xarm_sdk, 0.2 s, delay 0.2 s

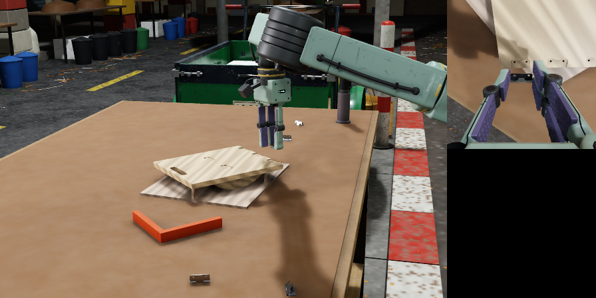R 660 -294 92, -4 4 -100, 70 -71 -5, 32. Base. Camera 382 1092 483, 27 -92 -28, -96 -27 -2
arm.set_servo_cartesian([660.0, -293.9, 92.3, -176.9, 0.1, 44.9])
arm.set_gripper_position(223)
base.move(0.0, 0.0, 0.0)

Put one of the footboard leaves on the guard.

arm.set_servo_cartesian([662.5, -286.4, 75.1, -176.6, 0.1, 47.0])
arm.set_gripper_position(169)
